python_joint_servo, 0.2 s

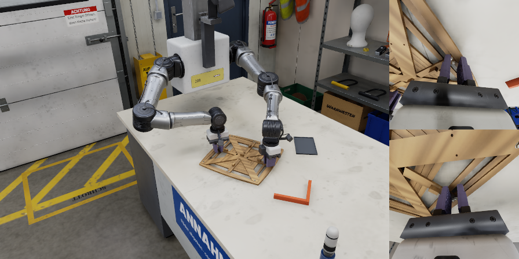R joints 73 44 -92 117 -107 83 -91, 433 -165 27, 0 0 -100, -25 -97 0, 16. L joints 80 -8 -96 34 88 -79 118, 657 -40 29, 0 0 -100, 97 -26 0, 17. Torso joints 232. Base. Camera 1524 -851 896, -77 40 -51, 49 87 -6
right.servo_j([1.282, 0.760, -1.609, 2.048, -1.866, 1.456, -1.584])
right.gripper.move(0.016)
left.servo_j([1.397, -0.136, -1.676, 0.597, 1.539, -1.386, 2.055])
left.gripper.move(0.017)
torso.move(0.232)
base.move(0.000, 0.000, 0.000)

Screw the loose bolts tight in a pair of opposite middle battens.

right.servo_j([1.282, 0.760, -1.609, 2.048, -1.866, 1.456, -1.585])
left.servo_j([1.388, -0.135, -1.644, 0.598, 1.508, -1.396, 2.552])
